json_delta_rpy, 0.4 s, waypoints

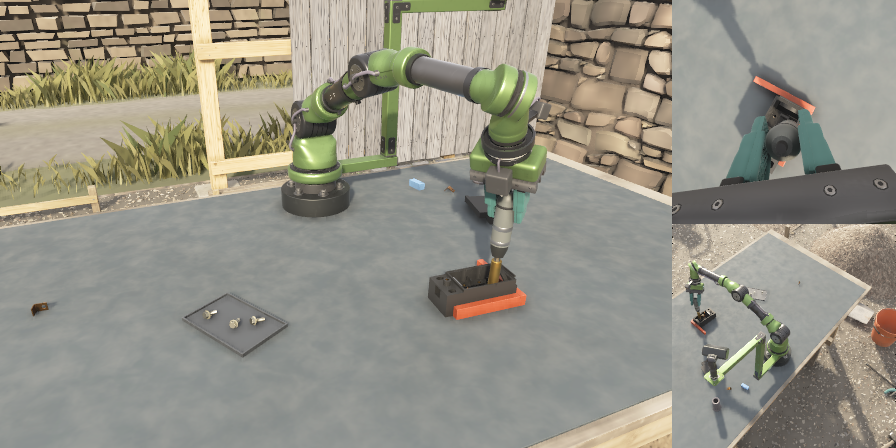R 529 132 174, -27 35 -90, 83 56 -3, 31. Camera 1104 -386 493, -84 33 -43, 37 93 -1

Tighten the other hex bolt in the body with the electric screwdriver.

{"arm": {"position": {"x": 4.8, "y": 3.3, "z": 1.6}, "rotation": {"roll": 2.0, "pitch": -1.6, "yaw": 0.4}, "grip": 0.00}}
